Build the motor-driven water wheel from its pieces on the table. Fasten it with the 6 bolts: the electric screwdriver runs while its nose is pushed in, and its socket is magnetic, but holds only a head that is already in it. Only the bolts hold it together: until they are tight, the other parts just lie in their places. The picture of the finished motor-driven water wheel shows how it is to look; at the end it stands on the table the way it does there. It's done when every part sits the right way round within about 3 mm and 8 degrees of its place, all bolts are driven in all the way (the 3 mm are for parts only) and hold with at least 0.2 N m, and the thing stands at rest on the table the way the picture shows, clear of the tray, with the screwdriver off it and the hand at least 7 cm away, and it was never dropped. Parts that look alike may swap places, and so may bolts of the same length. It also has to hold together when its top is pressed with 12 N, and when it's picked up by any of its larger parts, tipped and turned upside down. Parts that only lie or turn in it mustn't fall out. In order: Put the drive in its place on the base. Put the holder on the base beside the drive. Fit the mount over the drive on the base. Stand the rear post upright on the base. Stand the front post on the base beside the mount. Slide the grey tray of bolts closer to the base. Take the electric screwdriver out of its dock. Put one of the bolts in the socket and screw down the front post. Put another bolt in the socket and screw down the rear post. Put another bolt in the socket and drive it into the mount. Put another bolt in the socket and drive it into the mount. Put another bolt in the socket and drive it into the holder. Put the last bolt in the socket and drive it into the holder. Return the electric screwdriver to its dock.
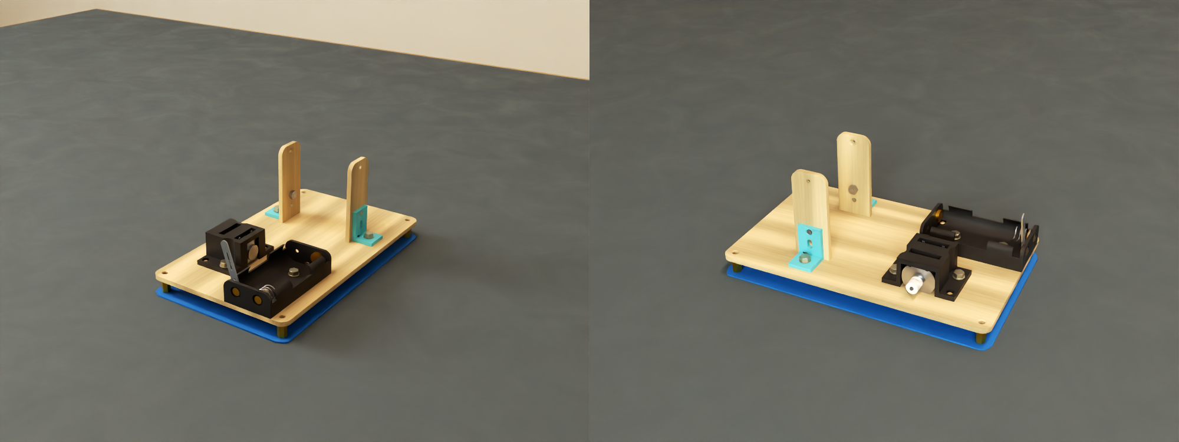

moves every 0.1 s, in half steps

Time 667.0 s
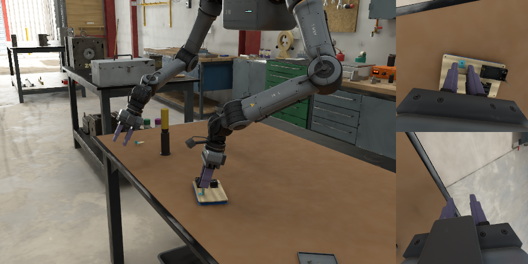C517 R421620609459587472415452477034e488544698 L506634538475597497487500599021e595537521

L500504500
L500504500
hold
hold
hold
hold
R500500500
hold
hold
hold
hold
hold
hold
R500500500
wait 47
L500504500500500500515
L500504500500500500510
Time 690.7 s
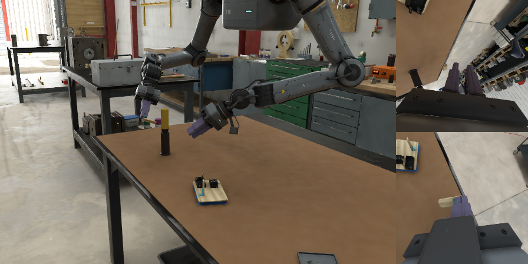C517 R449591604492569428407469481002e499541715 L494595564420559507451441436017e626540561

R561452419461516472500 L487464527556466515500
R565452424462516470500 L489464528558468514500
R564454435466512467500 L487462527560470515500
R558460445469510469500 L486462529560472515500e500498555
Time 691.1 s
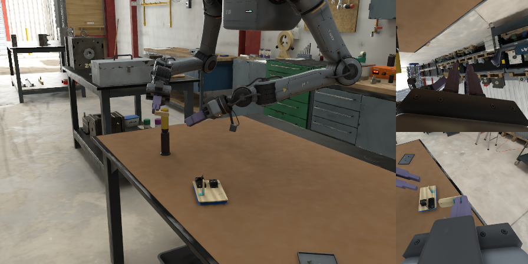C517 R463581587497548412401489498002e512548708 L492587570412546510476474407017e627540572

R542472461476506478500 L486464529561474513500
R527486481484504487500 L487464527561478513500
R511494492 L486466525557482513500
R504498497 L487470523549484511500
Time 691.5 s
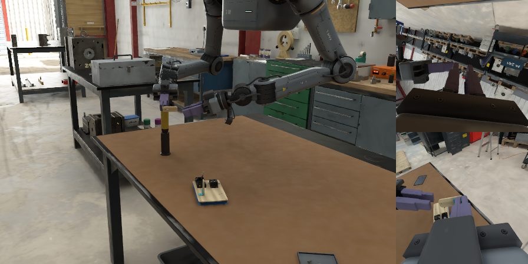C517 R470576582498536407400501503002e518549705 L489579576406532511494517402017e627539582

L490478518536490509500
L495486509522494505500
L499494502
L500498500503500499500
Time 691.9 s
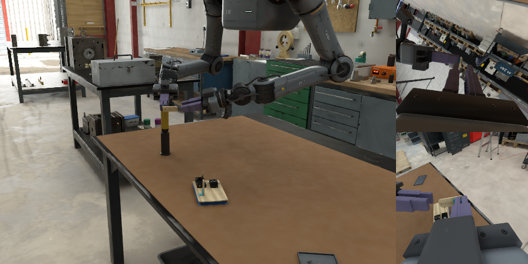C517 R470576582498536407400501503002e518549705 L488575579404525511498536407017e626539586

L500500500
hold
hold
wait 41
L495502502
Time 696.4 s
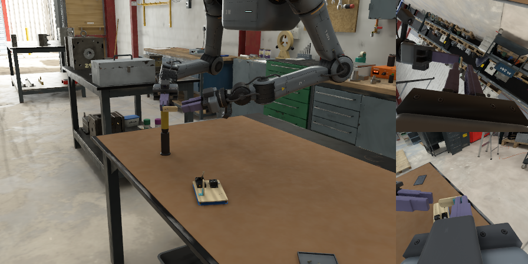C517 R470576582498536407400501503002e518549705 L488575579404526512498536407017e626539586

L487502502
L477504504499500502500
L469506506
L467506507
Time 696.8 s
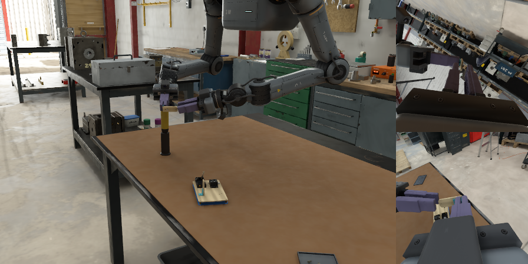C517 R470576582498536407400501503002e518549705 L483576580404525512498536407017e622541587

L469506506
L477506504
L485504503
L490502501
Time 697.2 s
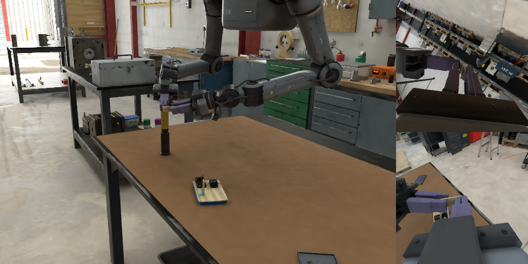C517 R470576582498536407400501503002e518549705 L478577581404525512498536407017e617544587

L496502500
L498502499
hold
hold
L500498500500500500483
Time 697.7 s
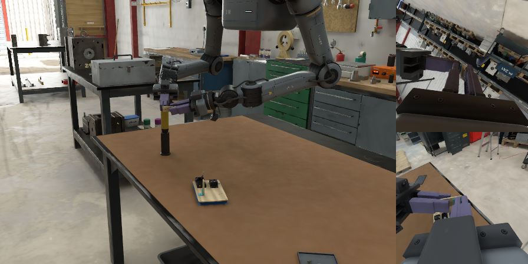C517 R470576582498536407400501503002e518549705 L477578581404525512498536407017e616544587

hold
hold
hold
hold
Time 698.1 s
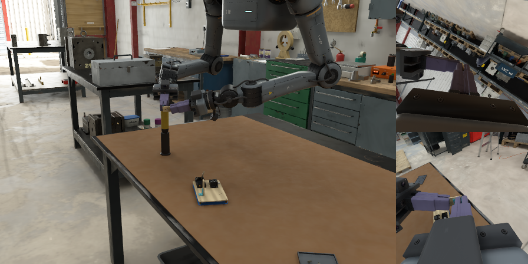C517 R470576582498536407400501502002e518549705 L477578581404525512498536407002e616544587

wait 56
R500500500500500500514
R500500500500500500512
hold
hold
hold
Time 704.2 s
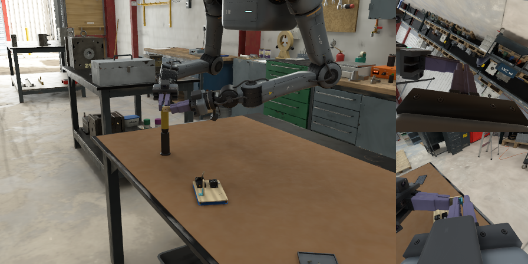C517 R470576582498536407400501502014e518549705 L477578580404525512498536407002e616544587

hold
R500500504 L502500501
R501498510 L504500500
R502492522 L512498500
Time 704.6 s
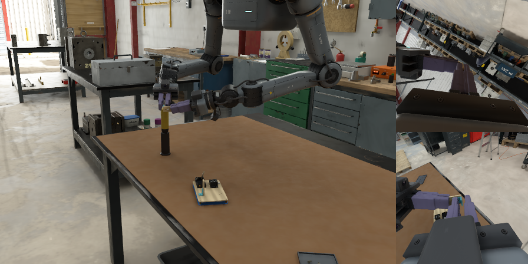C517 R470576583498536407400501502014e519549706 L478578581404525512498536407002e617544587

R500488537 L519496499
R489490544504504502500 L523498495495500497500
R473500545511510506500 L527506488488502493500
R450514536518516508500 L529520480475504486500
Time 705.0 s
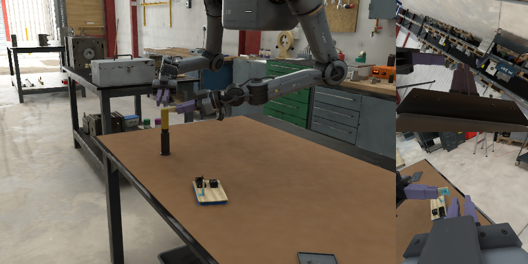C517 R466575593492542409400498508014e520546713 L483578579405530511498529404002e621542586

R428534527528524511500 L532536472461506479500
R412548527536530513500e497510476 L531546465454510472500e512494486
R408560529542534512500 L531552460449512467500
R413568537546534507500 L533554461448516466500
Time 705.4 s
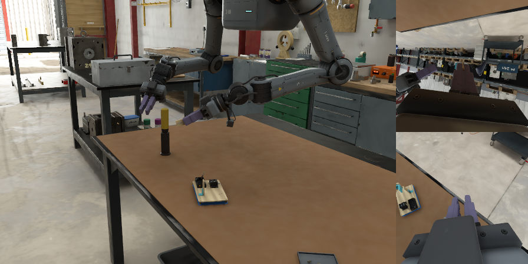C517 R446587599469563429405484527014e518548709 L490589571415552503492494400002e624541582

R423572549547534501500 L534554459449520465500
R434572553547532498500 L535552458452522462500
R449570552545526493500 L536550460455526461500
R461558545537520491500 L536548460458528461500
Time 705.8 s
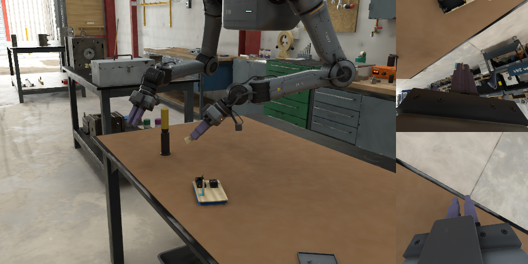C517 R433602610460583462412475540014e512549702 L498600561433574495468465412002e624542574

R475538532524514493500 L535546462459530459500
R490522522515508497500 L536544463461534458500
L539544462466536458500
L537542461470536456500
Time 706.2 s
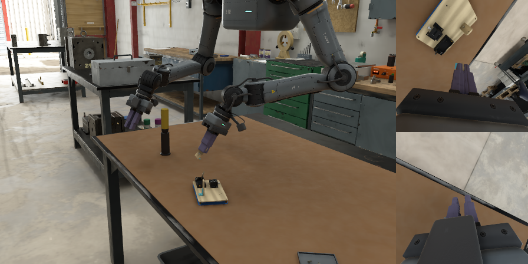C517 R431606614460587472413473542014e508549701 L507610553456589486435458437002e620544561

L535540462472536455500
L536538460477540455500
L540536460480540453500
L538534464485538453500
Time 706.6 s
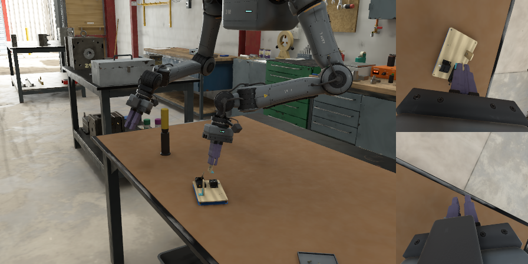C517 R431606614459587472413473542014e508549701 L515618544485596479408478467002e612544548

L532534467489536457500
L523538474493528467500
L517542482495520477500
L509542491498512487500
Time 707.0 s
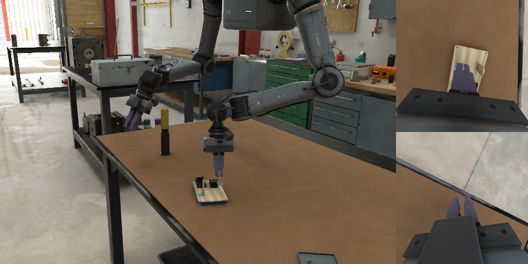C517 R431606614459587472413473542014e508549701 L520627539502597475401499486002e605546545

L504538497500504496500
L502528501
L501516503
L500508500
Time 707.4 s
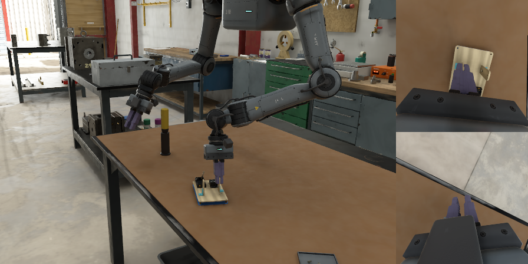C517 R431606614459587472413473542014e508549701 L520632539503597475401500487002e603547545

L500504500
hold
hold
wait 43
L500502500498500499500
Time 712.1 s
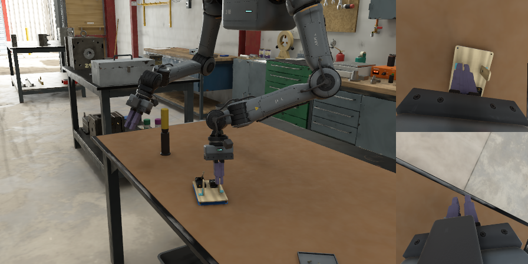C517 R431606614459587472413473542014e508549701 L520633539503597475401500487002e602547545

L500504500
L500504500
L500506500501500498500
L500508500
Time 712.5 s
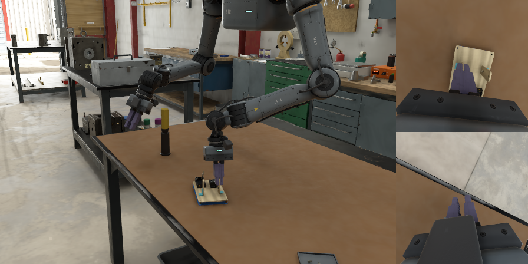C517 R431606614460587471413473542014e508549701 L520634539504597474401501487002e601547544

L500508500
L500506500
hold
hold
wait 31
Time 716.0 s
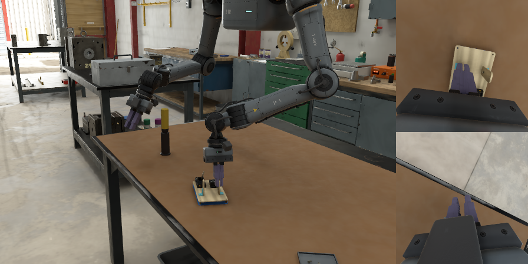C517 R431606614460587472413473542014e508549701 L520635539504597475401501487002e601547545

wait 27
L500502500500500500514
L500502500500500500510
hold
hold
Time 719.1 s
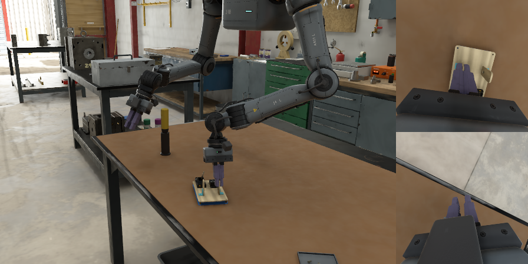C517 R431606614459587472413473542014e508549701 L520635539504597475401501487010e601547545

hold
L499494502
L499486502
L500474504
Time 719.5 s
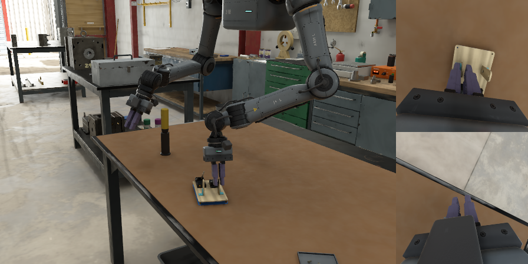C517 R431606614459587472413473542014e508549701 L520634539504597475401501487012e601547545

L500460504
L500454496496498503500
L503456479492494507500
L509468450486486513500
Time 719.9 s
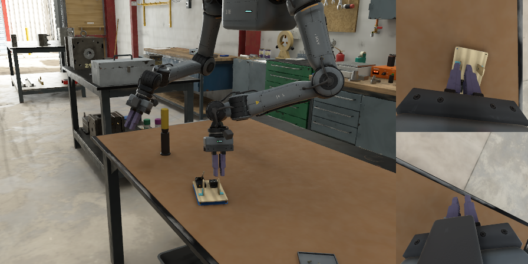C517 R431606614459587472413473542014e508549701 L520625539503596473401499486012e605545542

L512482424483480518500
L517490404481476522500e525466447
L520494394482474524503
L527498398485474524500
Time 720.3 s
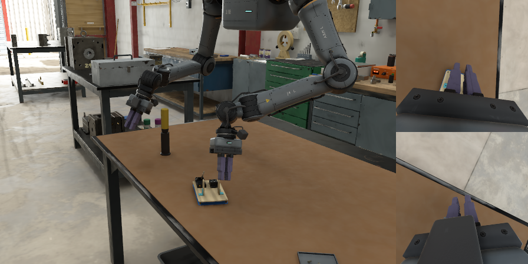C517 R431606614460587471413473542014e508549701 L524621518493591459407479469012e610538531

L529498397488472525500
L533500399492472527497
L537504399495472525500
L543508402499470522500e532490513
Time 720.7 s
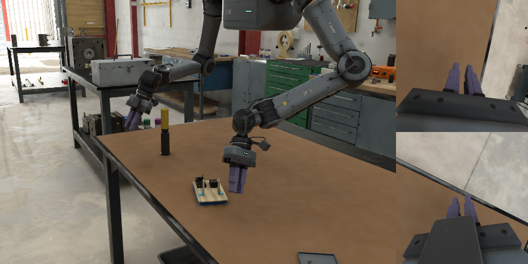C517 R431606614460587471413473542014e508549701 L531621496486586451422460452011e619534530

L547510407504470523500
L555512414510470519500
L561516422517468519500
L567520428524466515500
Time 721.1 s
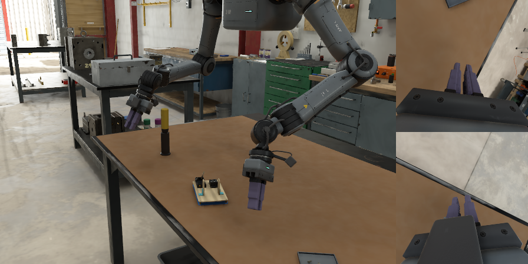C517 R431606614460587471413473542014e508549701 L543624476484587454443454432011e623534536

L573524433528464511500
L579528441534462505500
L586532452541460500500
L584532464544462495500
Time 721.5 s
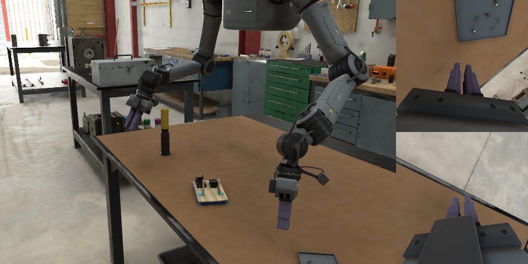C517 R431606614459587472413473542014e508549701 L561631463491596474468472409011e616538536

L575528475542466491500
L557520484533474491500
L537514491523482492500
L520508497512492495500
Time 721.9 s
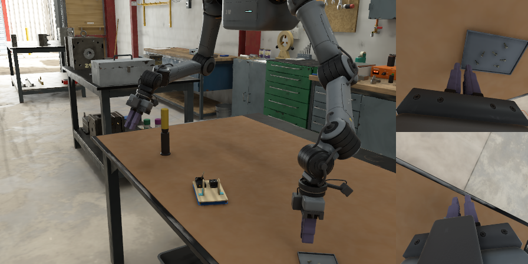C517 R431606614459587471413473542014e508549701 L574636459499600498488498401011e605536525

L507502499504498497500
hold
hold
hold
hold
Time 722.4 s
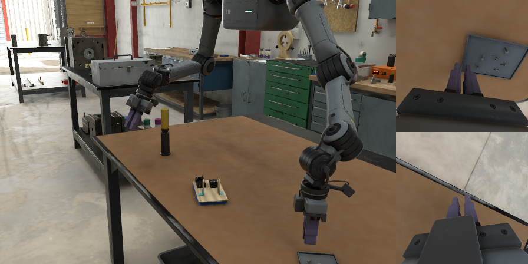C517 R431606614459587472413473542014e508549701 L575636459500600499489499401011e604536523

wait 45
L500504500
L501508498
L501512498
L503516499
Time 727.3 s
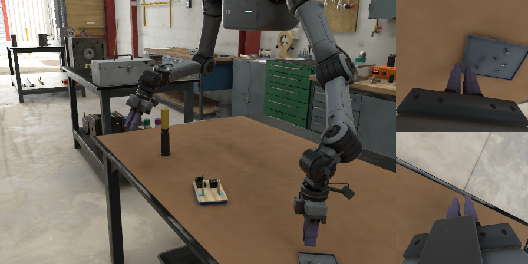C517 R431606614459587472413473542014e508549701 L575638458500600499489499401011e603536523

L501522498
L498526499
L498522499
L501516503
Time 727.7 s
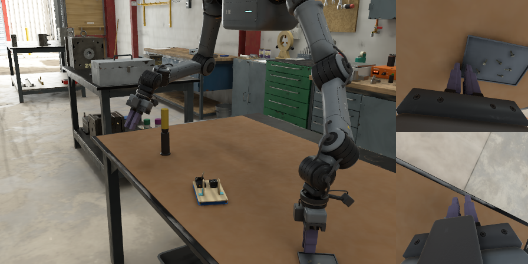C517 R431606614459587472413473542014e508549701 L575643458500600500489500401011e599536521

L502512501
L500510500
hold
L498502499
